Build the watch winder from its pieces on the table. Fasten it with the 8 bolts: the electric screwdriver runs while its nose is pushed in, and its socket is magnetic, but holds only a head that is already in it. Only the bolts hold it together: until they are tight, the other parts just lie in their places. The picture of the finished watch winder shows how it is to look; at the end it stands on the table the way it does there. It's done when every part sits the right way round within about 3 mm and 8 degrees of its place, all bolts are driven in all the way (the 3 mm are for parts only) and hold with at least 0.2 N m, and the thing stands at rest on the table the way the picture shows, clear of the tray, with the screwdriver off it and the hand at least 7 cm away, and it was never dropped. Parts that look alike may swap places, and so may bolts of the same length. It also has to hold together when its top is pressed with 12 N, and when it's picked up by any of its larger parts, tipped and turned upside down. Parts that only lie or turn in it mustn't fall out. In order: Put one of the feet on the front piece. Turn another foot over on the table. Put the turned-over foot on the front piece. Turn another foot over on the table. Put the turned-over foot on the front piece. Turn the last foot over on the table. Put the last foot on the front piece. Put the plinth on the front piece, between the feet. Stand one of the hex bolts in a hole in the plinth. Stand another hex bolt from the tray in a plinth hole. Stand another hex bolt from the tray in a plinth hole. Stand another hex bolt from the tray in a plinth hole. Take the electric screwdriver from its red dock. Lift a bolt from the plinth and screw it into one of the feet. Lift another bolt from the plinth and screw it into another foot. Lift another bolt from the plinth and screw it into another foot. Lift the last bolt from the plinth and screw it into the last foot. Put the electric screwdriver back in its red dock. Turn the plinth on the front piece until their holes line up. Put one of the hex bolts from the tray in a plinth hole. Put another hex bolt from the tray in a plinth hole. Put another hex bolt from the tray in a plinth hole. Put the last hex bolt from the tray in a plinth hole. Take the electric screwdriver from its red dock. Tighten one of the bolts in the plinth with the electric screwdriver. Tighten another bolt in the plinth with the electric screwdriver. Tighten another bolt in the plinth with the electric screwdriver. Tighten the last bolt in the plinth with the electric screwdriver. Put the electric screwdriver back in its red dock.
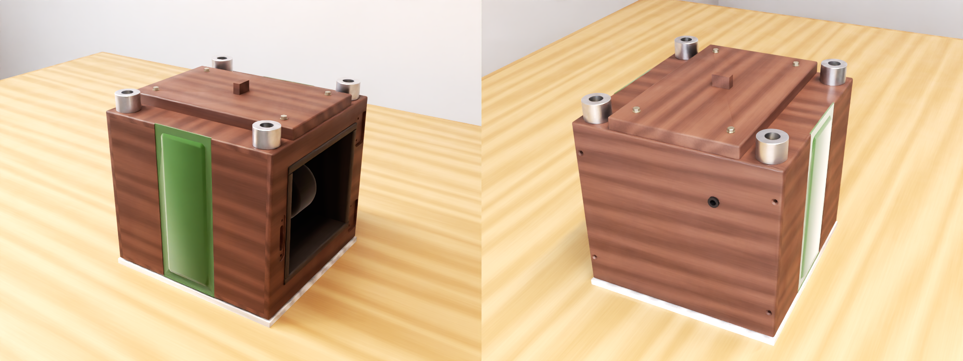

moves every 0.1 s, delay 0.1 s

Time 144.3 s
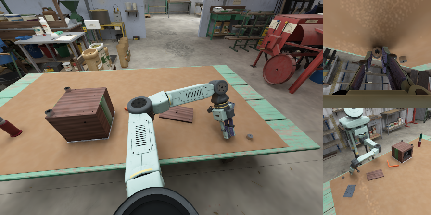C543 R582629340531584456581500558025e478584335 E494543

R502499497516500511500
R502500498516500511500
R502500498515500511500
R501499497516500511500
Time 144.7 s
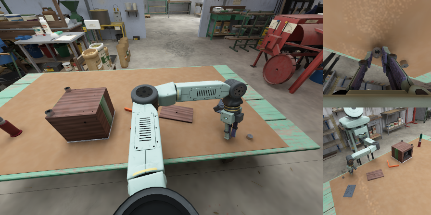C543 R583629339516596478581500558025e483571336 E494543

R501499497516500511500
R502499497516500512500
R502500497515500512500
R502500497515500511500
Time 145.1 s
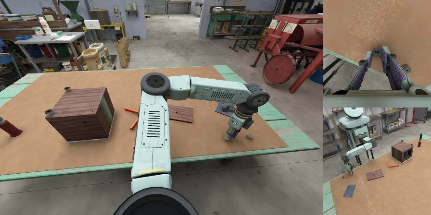C543 R584628338500600501581500558025e493559335 E494543

R502501497515500511500
R502501497516500511500e531487494
R502501497516501511500
R501501497515501511500
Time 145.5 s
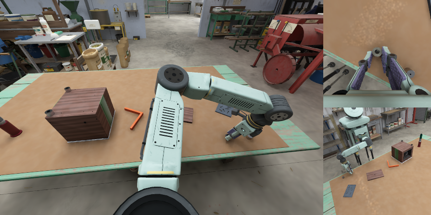C543 R585629336483596524581500558025e505552332 E494543

R501502498514500510500
R502502498511500509500
R501502499508500506500
R500502499505500503500
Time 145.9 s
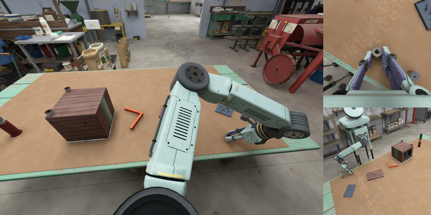C543 R585630336471586541582500558025e518549329 E494543

R500504499503500502500
R501505499501500501514
R501503499500500500511
hold
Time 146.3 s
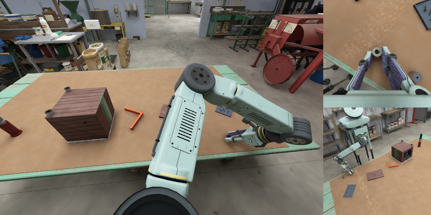C543 R585631335469584544582500558030e522549328 E494543

hold
hold
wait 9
R500498501
R500494501498500499500
